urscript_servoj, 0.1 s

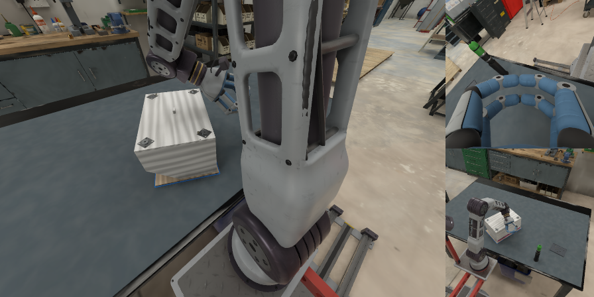R joints 5 11 123 -45 90 -100, 600 -203 194, -55 -66 -51, -54 74 -39, 0, tips 18 -7 130, 18 6 130, -18 9 131, -18 -8 131. Torso joints 223. Base. Camera 311 138 436, 53 -45 -72, -65 -76 0
servoj([0.0874, 0.1884, 2.1411, -0.7910, 1.5734, -1.7461])
rq_move(255)
set_thumb([0.018, -0.007, 0.130])
set_index([0.018, 0.006, 0.130])
set_middle([-0.018, 0.009, 0.131])
set_ring([-0.018, -0.008, 0.131])
set_torso([0.223])
set_base([0.000, 0.000, 0.0000])

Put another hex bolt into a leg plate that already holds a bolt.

servoj([-0.1066, 0.1466, 2.2392, -0.8415, 1.6431, -1.8380])
set_thumb([0.018, -0.007, 0.129])
set_index([0.018, 0.005, 0.129])
set_middle([-0.018, 0.004, 0.129])
set_ring([-0.018, -0.004, 0.129])
